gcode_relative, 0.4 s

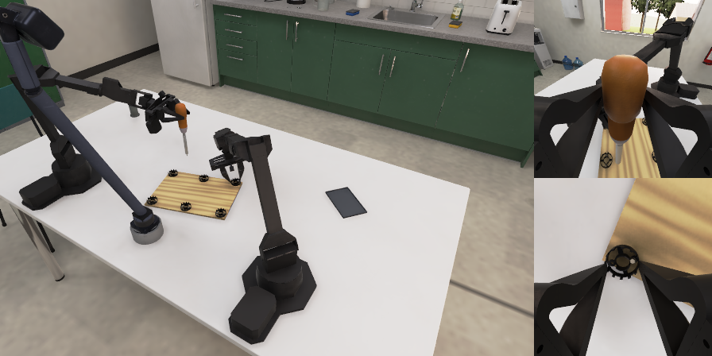R 370 -94 788, 11 -12 -99, -72 67 -16, 36. L 285 40 1063, 20 -96 -17, -98 -21 1, 37. Camera -491 -757 1633, 68 40 -62, 52 -86 0

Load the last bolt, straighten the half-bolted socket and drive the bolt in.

T1 G91 G1 X-0.2 Y-0.3 Z0.0 A0.0 B0.0 C0.0 S51.1
T2 G91 G1 X0.0 Y0.0 Z0.0 A0.0 B0.0 C0.0 S31.6
